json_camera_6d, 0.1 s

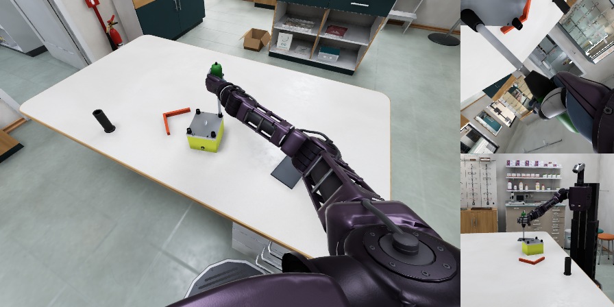R -39 -281 688, 19 -78 60, -98 -8 20, 0, tips 11 38 99, 17 35 102, 5 27 99, -10 38 102, -24 41 91. Base. Head -18 54. Camera 1396, 0 -59 -81
{"arm": {"position": [-0.039, -0.281, 0.688], "rotation": [0.103, 0.624, 0.774, -0.977, -0.083, 0.197], "gripper": 0.000, "thumb": [0.011, 0.038, 0.099], "index": [0.017, 0.035, 0.102], "middle": [0.005, 0.027, 0.099], "ring": [-0.010, 0.038, 0.102], "little": [-0.024, 0.041, 0.091]}, "base": [0.000, 0.000, 0.000], "head": [-0.316, 0.941]}

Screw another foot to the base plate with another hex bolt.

{"arm": {"position": [-0.041, -0.281, 0.688], "rotation": [0.102, 0.627, 0.772, -0.977, -0.082, 0.196], "gripper": 0.000, "thumb": [0.020, 0.061, 0.086], "index": [0.014, 0.010, 0.083], "middle": [0.005, 0.026, 0.097], "ring": [-0.010, 0.039, 0.102], "little": [-0.026, 0.038, 0.090]}, "base": [0.000, 0.000, 0.000], "head": [-0.315, 0.941]}
